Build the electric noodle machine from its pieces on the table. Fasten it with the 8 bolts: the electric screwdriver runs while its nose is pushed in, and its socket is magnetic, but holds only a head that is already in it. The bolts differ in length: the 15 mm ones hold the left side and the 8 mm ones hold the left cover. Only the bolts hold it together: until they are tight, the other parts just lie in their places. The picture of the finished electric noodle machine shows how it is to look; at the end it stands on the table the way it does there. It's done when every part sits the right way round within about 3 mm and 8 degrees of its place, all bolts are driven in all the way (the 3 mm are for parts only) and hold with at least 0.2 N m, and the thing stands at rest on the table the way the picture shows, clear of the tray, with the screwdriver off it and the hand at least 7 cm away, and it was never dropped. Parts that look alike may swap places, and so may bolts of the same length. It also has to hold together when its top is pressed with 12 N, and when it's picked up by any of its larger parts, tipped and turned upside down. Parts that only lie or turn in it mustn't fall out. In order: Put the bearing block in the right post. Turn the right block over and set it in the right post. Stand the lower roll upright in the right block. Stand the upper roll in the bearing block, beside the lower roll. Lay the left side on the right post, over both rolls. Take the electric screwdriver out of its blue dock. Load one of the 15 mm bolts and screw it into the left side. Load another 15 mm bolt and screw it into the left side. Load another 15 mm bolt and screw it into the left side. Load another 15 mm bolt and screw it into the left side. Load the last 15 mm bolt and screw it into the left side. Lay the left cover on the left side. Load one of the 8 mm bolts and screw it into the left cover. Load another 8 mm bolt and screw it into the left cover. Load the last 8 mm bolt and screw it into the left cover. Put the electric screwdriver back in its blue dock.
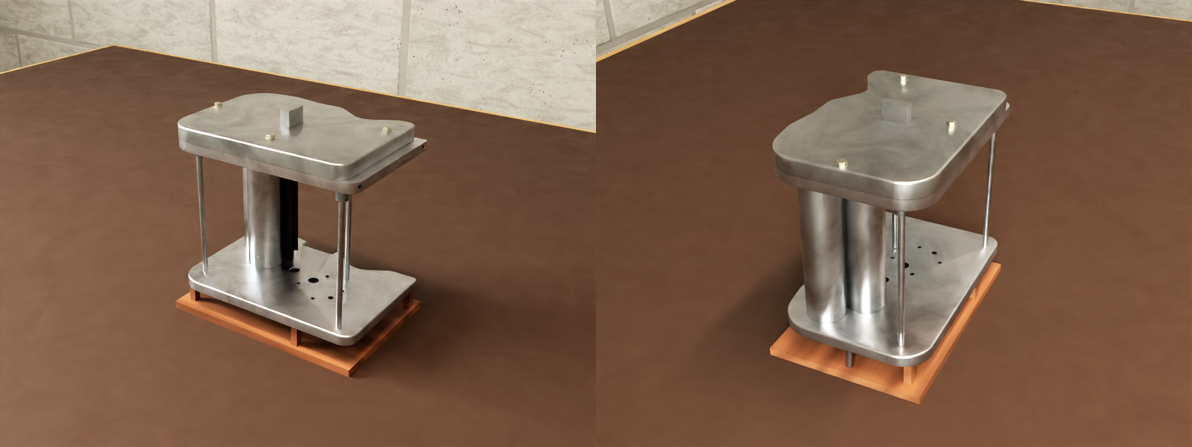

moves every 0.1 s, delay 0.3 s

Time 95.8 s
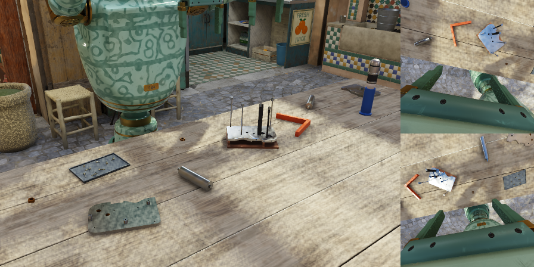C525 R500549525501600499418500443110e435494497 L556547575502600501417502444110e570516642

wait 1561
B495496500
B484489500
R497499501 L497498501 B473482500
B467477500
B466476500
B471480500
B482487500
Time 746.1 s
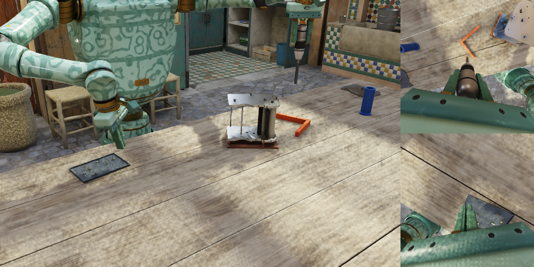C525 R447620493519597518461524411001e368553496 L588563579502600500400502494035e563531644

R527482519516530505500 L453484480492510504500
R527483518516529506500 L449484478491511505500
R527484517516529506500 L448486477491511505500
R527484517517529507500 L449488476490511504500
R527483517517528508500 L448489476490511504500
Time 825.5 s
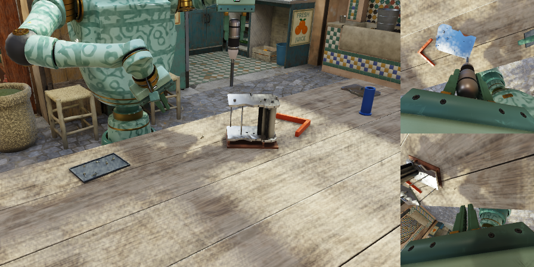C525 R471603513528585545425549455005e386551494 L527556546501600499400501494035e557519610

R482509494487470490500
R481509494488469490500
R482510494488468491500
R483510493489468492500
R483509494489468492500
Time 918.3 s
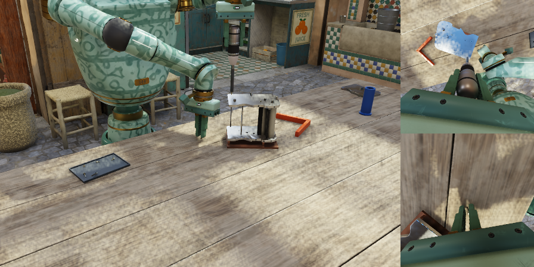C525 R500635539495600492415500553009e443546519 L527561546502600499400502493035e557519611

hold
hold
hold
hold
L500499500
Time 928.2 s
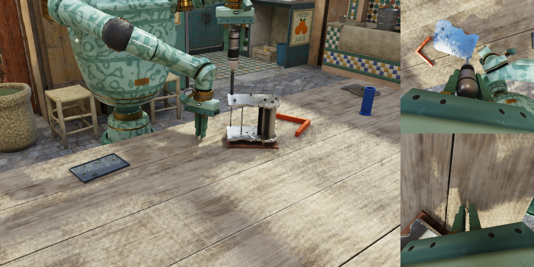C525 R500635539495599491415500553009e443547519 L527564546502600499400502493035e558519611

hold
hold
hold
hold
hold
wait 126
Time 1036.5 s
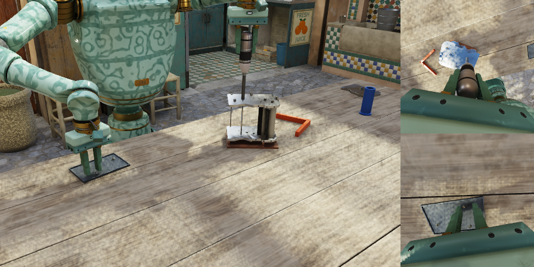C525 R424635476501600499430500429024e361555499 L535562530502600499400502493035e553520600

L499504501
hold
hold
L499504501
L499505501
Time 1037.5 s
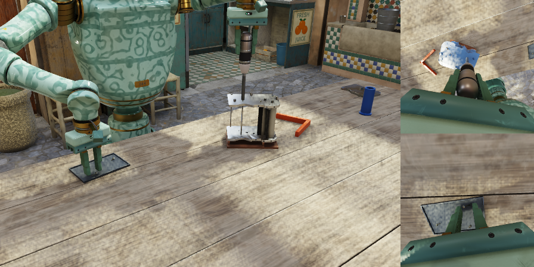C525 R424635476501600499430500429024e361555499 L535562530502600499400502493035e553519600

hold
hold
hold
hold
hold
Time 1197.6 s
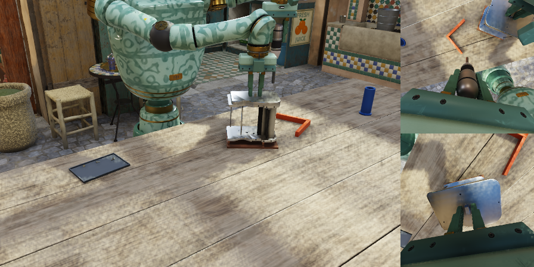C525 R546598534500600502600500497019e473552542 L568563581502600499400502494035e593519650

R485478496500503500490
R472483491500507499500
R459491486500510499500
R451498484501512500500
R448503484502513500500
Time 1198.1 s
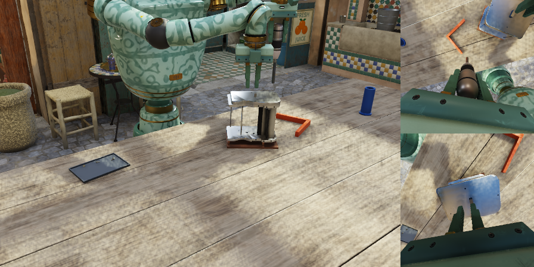C525 R538588531501600501599499489008e467549535 L569563581501600499400501494035e593519650

R447507484502513500500
R446511483502513500500
R446514482502513500500
R447518482502514501500e447513491
R449520482501514501500
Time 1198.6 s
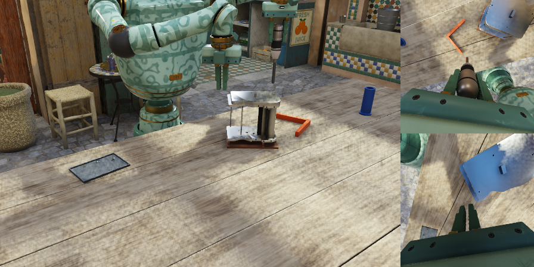C525 R510591522504600503594497467008e440553520 L568563581502600499400501494035e593519650

R451520482501513500500
R451520484501513500500
R451520485501513500500
R451522484502513500500e451510510
R451523483502513500500
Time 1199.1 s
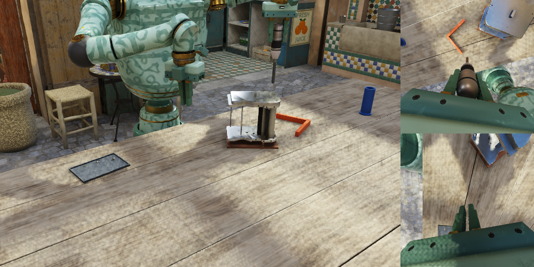C525 R486601513505600503584497446008e412559518 L568563581502600499400501494035e593519650

R451522483501513500500
R451521484501513500500
R451521484501512499500
R452521483501512499500
R453521483501513500500
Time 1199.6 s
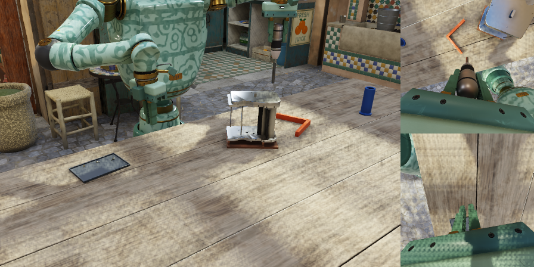C525 R457614504507600505567499426008e387561525 L568563581502600499400502494035e593518650

R455520484501512500500
R463517487501510500500
R472514491500507500500
R479512495500505500500
R482512496500505500500
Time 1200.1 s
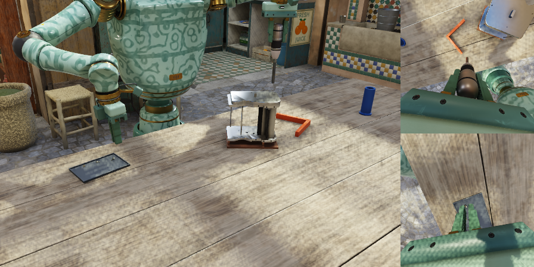C525 R435624496509599505551500414008e371557533 L568563581502600499400502494035e593518650

R486514497501504500500
R490515498
R495513500500501500500
R498509500
R500506501
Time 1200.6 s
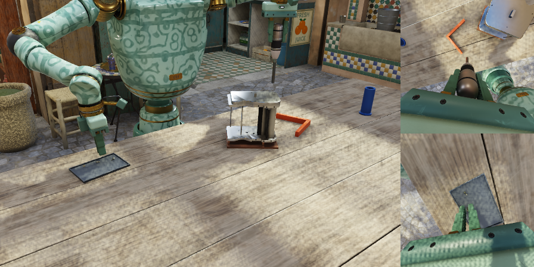C525 R427631494509599506546501411008e367556536 L568563581502600499400502494035e593518650

R500504501
hold
hold
hold
hold
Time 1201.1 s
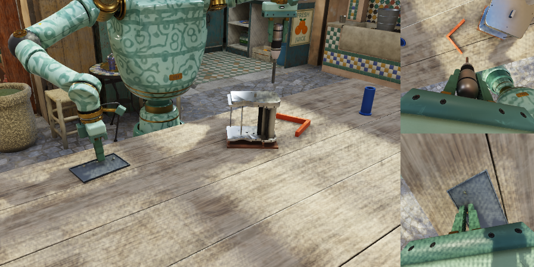C525 R427634494509599505545500411008e368558536 L568563581502600499400502494035e593518650

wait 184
R500501501
R500503501
R499503501
R499503501
R499502501
R500502501
R500502500
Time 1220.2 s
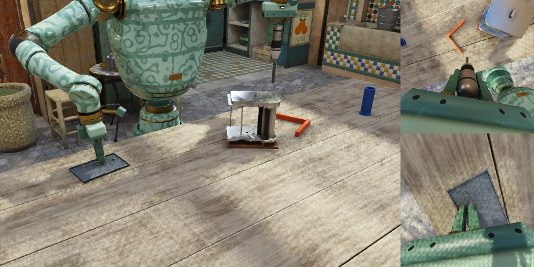C525 R427636494509599505545500411008e368558536 L568563581502600499400502494035e593518650

hold
hold
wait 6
R500499500500500500503
R500499500500500500503
R500500501500500500495
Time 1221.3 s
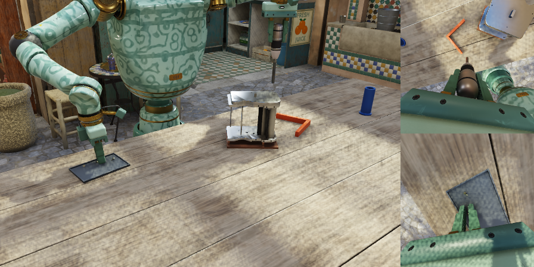C525 R427637494509599505545500411008e368559536 L568563581502600499400502494035e593518650

hold
hold
hold
R499499500499500500495
hold
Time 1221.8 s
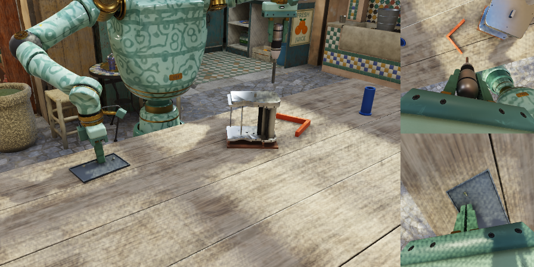C525 R427637494509599505545500411002e368559536 L568563581502600499400502494035e593518650

R500500500500500500500
hold
hold
hold
hold
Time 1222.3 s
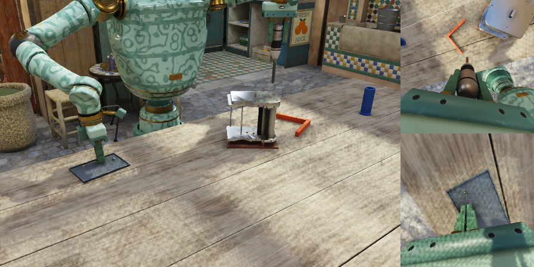C525 R427637494509599505545500411001e368559536 L568563581502600499400502494035e593518650

hold
hold
hold
hold
hold
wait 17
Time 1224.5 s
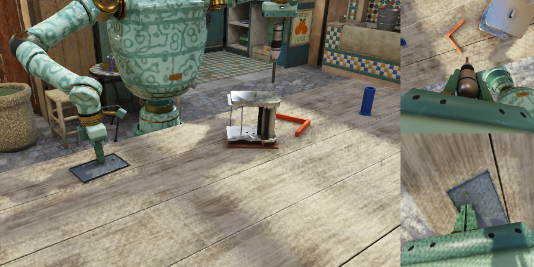C525 R427637494509599505545500411001e368559536 L568563581502600499400502494035e593518650

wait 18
R500498501
R500492501
R501485500500498499500
R507480503499489498500
R515478507499479497500
R520478510498472496500
R523480511497468494500
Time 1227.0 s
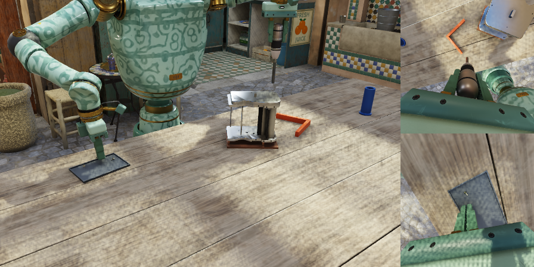C525 R428631495510599505551499414001e367556536 L568563581502600499400502494035e593518650

R524483512496466494500
R525484512496466494500
R525485511495466494500
R525485511495466493500
R525485511494466493500
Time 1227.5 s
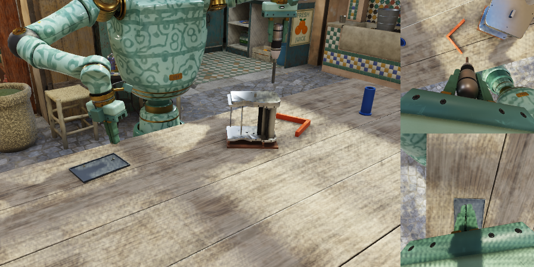C525 R441621501516599506589488456001e369557534 L568563581502600499400502494035e593518650

R525484512494467494500 L498498500
R524484511493467494500 L493498498499502502500
R524485511493467493500 L485498496499504505500
R525485511492467493500 L471498490498507508500
R525485512491467493500 L460498484497510512500
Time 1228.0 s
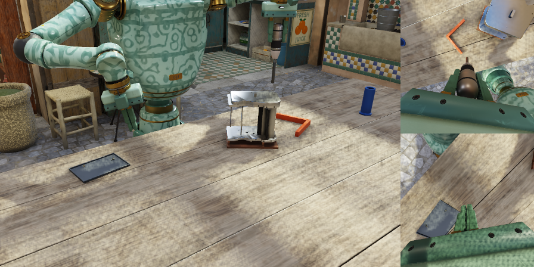C525 R455613507523597507595476519001e374560532 L567563581500600499400500495035e592519649

R524485511491467493500 L455497477495512514500
R523484511491467493500 L455496472494512516500
R524484511490468493500 L456496466493513516500
R524484510489468493500 L459495461492513516500
R524485510489468493500 L464495458491512516500
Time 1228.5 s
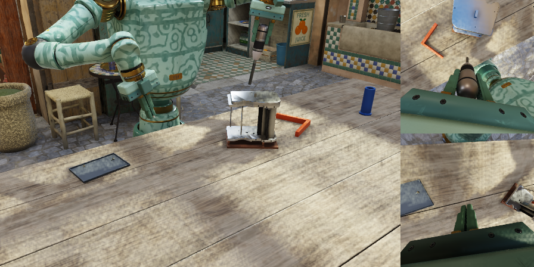C525 R468605514530595508563474573001e381563529 L547563571478597495403479514035e591522639

R524485511489468493500 L468496456490511515500
R524485512489470493500 L473496454490511515500
R521486511489473493500 L476496452490510514500
R516490508491480495500 L479496455490509513500
R510494505494486497500 L482497461491507511500
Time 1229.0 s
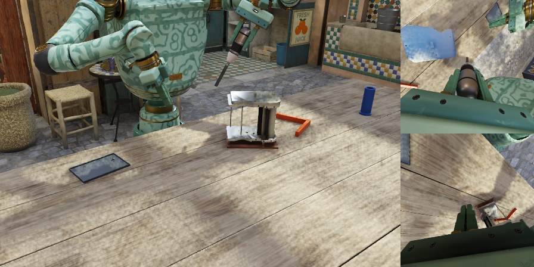C525 R481597520537593508508488599001e391567527 L529561549450586489419457539035e583532620

R506496503497492498500 L486498471493505508500
R504497502498495498500 L490499481495503505500
R502498502498497499500 L492500487496502504500
R501498502499498500500 L492501489497501503500
L493502492498501502500
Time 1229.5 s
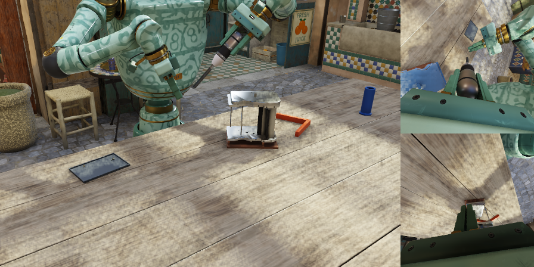C525 R486594522540591508483499599001e395569526 L520560531434574486432450554035e573538606

L494502496
L496502499
L497502500
hold
hold
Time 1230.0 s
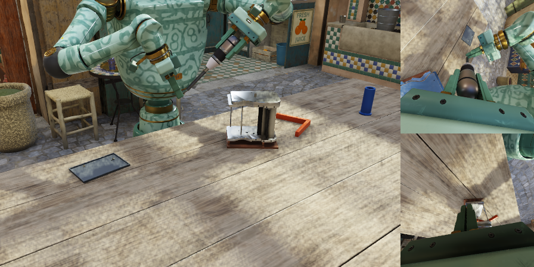C525 R486594523540591508481500598001e396568526 L516562527432572485435450557035e570541603

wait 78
R500498501
R501497502
R502497502
R503497502
R502496501
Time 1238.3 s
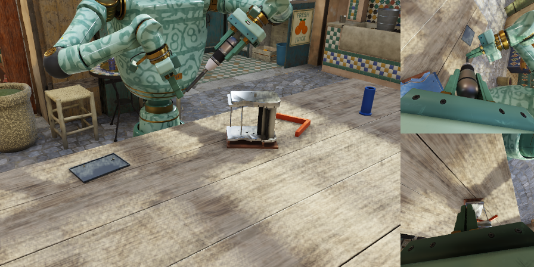C525 R486593523540591508481500598001e396568525 L516562527432572485435450557035e570541603

R502497501e503503501
R502498501
R502499502
hold
L499499501499500501500
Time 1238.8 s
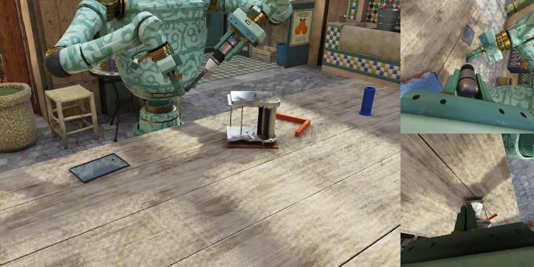C525 R488592523540591508481500598001e398569525 L516562527432572486435450557035e570541603

R500498501
R499497501
R499497500
R500498499 L499499500
R501499499
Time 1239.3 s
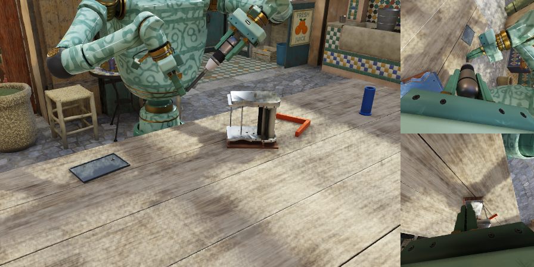C525 R488592524540591508481500598001e398568525 L516562527432572485435450557035e570541603

R502499500
R501499501
R501499502
hold
hold
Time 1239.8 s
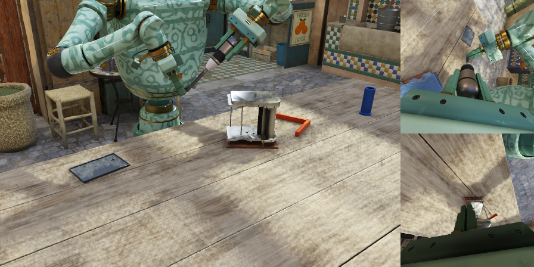C525 R488592523540591508481500598001e398568525 L516562527432571485435450557035e570541603

R500498501
hold
hold
hold
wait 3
L498499500501499501500
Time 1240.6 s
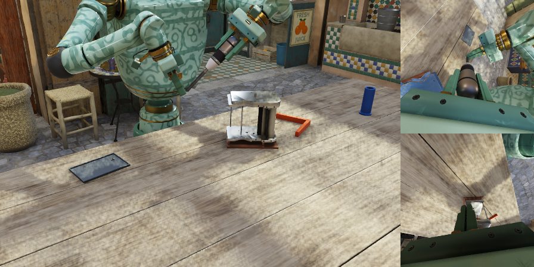C525 R488592523540592508481500598001e398568525 L516562527432571485435450557035e570541603

L499499500505494502500
L499499500510489503500
L499499501512487503500
L499498500512487503500
L500498500513486503500
L500498500513486503500
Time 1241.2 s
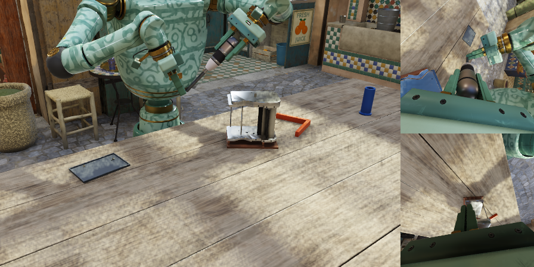C525 R488592523540591508481500598001e398568525 L516563527432572485431443544035e570540604

L500498501512486503500
L500498501512487503500
L500498501512487503500
L500498501513487503500
L500498501513486503500
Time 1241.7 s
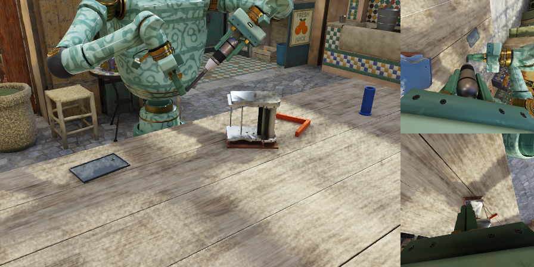C525 R488592523540591508481500598001e398568525 L516562527432572486427432508035e571537604

L500498501512486503500
L500498501512487503500
R499500501 L500498500512487503500e500499500
L500498500513487503500
L500499500513486503500e500500500
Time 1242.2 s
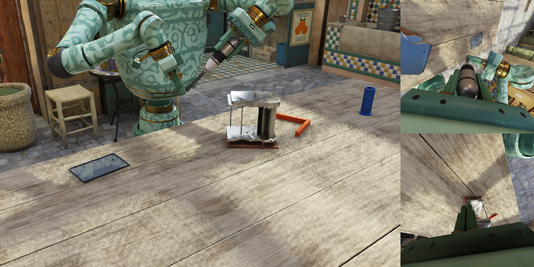C525 R488591523540591508481500598001e398568525 L516562527432572486432431474035e572534605

L500499501512486503500
L500498501511488502500e501500501
L500498501507492501500
L500498500
hold
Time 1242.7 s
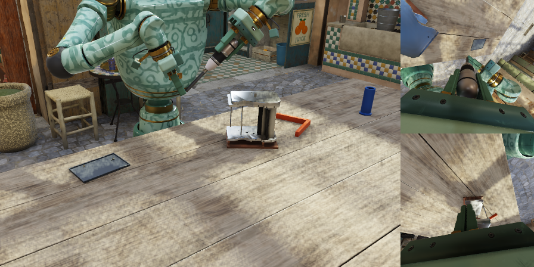C525 R488592523540591508481500598001e398568525 L516563527432572487445438443035e572534604

hold
hold
hold
hold
hold
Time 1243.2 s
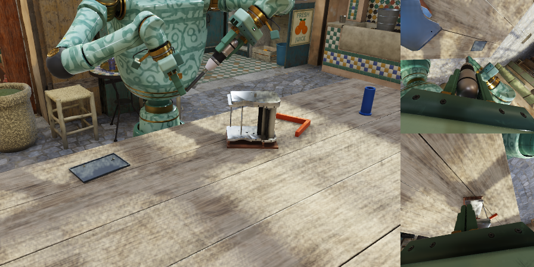C525 R488592523540591508481500598001e398569525 L516562527432572487447440440035e571534604

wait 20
R500500501500500500514
R500500501500500500512
L501498501
R496498500501502500500 L505494502500501500500
R492496498502506501500 L511490503499502498500
